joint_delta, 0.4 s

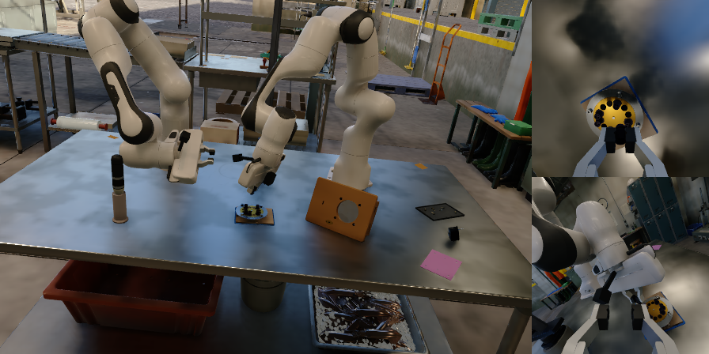R joints -72 38 66 153 72 63 48, 409 -157 956, -1 100 8, 86 5 -50, 24. L joints 50 17 2 141 49 13 69, 392 -16 851, 0 -29 -96, -90 42 -13, 10. Camera 1668 51 1460, -91 -2 -40, -6 99 9

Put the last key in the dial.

R500500500500500500500500 L686549311477275563820490
